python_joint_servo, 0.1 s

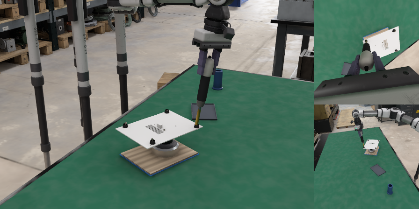R joints 65 102 -91 64 -86 101 29, 754 -368 282, -11 -11 -99, -49 -86 16, 34. Torso joints 677. Base. Camera 1157 -1436 670, -43 81 -40, 88 47 -1
arm.servo_j([1.129, 1.774, -1.594, 1.112, -1.496, 1.755, 0.500])
arm.gripper.move(0.034)
torso.move(0.677)
base.move(0.000, 0.000, 0.000)

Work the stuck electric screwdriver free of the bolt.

arm.servo_j([1.129, 1.765, -1.606, 1.123, -1.509, 1.741, 0.505])
arm.gripper.move(0.000)
